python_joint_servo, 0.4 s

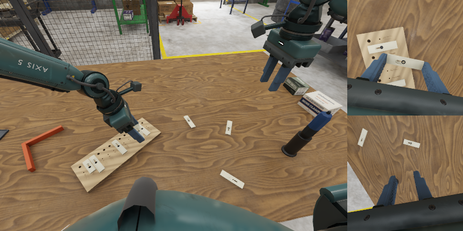R joints 113 67 -97 105 -77 102 130, 421 -338 244, 0 0 -100, 100 -3 0, 34. L joints 121 18 -143 104 -42 30 -31, 444 54 82, 1 -35 -94, -97 -23 8, 72. Torso joints 317. Base. Camera 109 -13 485, 68 -12 -72, -17 -99 0
right.servo_j([1.979, 1.167, -1.688, 1.826, -1.348, 1.776, 2.277])
right.gripper.move(0.034)
left.servo_j([2.120, 0.317, -2.490, 1.811, -0.741, 0.529, -0.547])
left.gripper.move(0.072)
torso.move(0.317)
base.move(0.000, 0.000, 0.000)

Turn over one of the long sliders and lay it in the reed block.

right.servo_j([1.978, 1.165, -1.689, 1.823, -1.348, 1.778, 2.272])
left.servo_j([2.093, 0.162, -2.523, 1.689, -0.923, 0.744, 0.023])
left.gripper.move(0.068)
